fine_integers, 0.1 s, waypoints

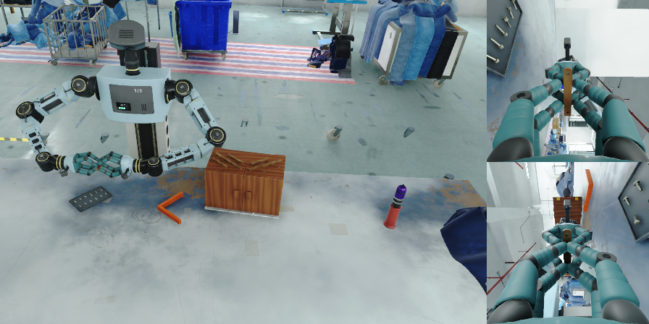R 405 -97 862, 1 100 0, 0 0 -100, 0, tips 18 -7 129, 19 5 129, -19 5 130, -19 -7 130. L 405 -71 864, 0 -100 0, 0 0 100, 17, tips 18 17 131, 19 -17 131, -19 -16 131, -19 16 131. Base. Camera 1778 507 1832, -83 1 -56, -1 100 5
40525,-9669,86238,-15688,77,-34,0,1826,-665,12922,1857,502,12934,-1857,493,12964,-1857,-663,12952,40502,-7149,86357,15728,13,1,1709,1842,1678,13102,1857,-1651,13101,-1857,-1607,13084,-1857,1642,13110,0,0,0

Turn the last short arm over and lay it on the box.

40620,-9694,86329,-15717,87,52,0,1829,1622,11432,1857,-2896,10234,-1857,-3003,10163,-1857,2825,10253,40550,-7051,86316,15727,13,1,1003,1842,1193,13103,1857,-1159,13101,-1857,-1221,13085,-1857,1151,13110,0,-58,-1
